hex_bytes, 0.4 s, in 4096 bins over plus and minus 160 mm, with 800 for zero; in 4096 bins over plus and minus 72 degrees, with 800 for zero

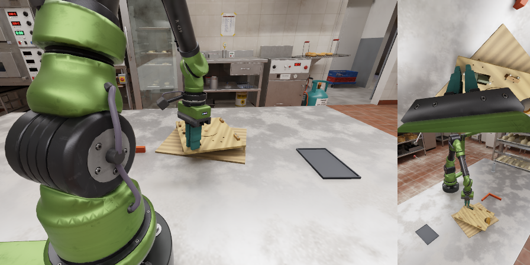R -21 264 483, -4 100 -3, -60 0 80, 12. Camera 314, -1 43 90, 100 1 0

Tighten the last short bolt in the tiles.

7FD7E080581680063CDF6
